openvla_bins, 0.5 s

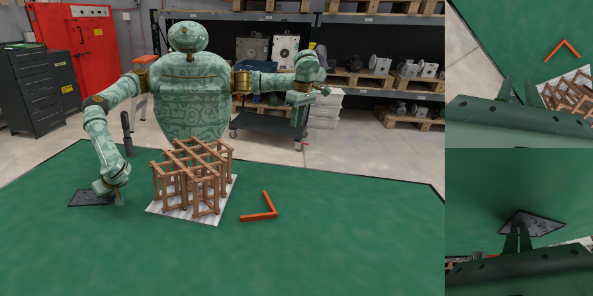R -436 174 959, -48 51 71, -64 35 -68, 6. L 276 -95 948, -2 88 47, -82 26 -51, 26. Base. Camera 628, 2 -88 -47

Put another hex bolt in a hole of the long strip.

130 103 116 128 128 127 0 128 128 128 128 128 128 61 128 128 128
